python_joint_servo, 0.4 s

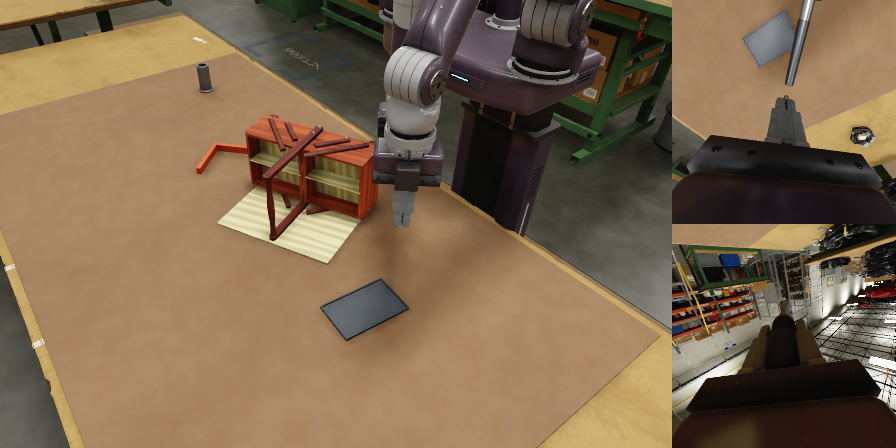R joints -48 25 64 92 0 -84 0, 384 166 301, 67 73 -13, -74 67 0, 34. L joints 12 45 -7 102 0 39 36, 490 283 292, 0 1 -100, -74 67 0, 2. Torso joints 827. Base. Camera 944 728 802, -45 -62 -64, -80 59 0
right.servo_j([-0.833, 0.433, 1.124, 1.598, -0.002, -1.459, 0.001])
right.gripper.move(0.034)
left.servo_j([0.210, 0.792, -0.118, 1.782, -0.008, 0.678, 0.632])
left.gripper.move(0.002)
torso.move(0.827)
base.move(0.000, 0.000, 0.000)

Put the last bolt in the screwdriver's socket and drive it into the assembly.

right.servo_j([-0.830, 0.423, 1.132, 1.610, -0.004, -1.476, 0.002])
right.gripper.move(0.000)
left.servo_j([0.201, 0.778, -0.116, 1.797, -0.013, 0.673, 0.645])
left.gripper.move(0.000)
base.move(-0.005, -0.010, 0.000)
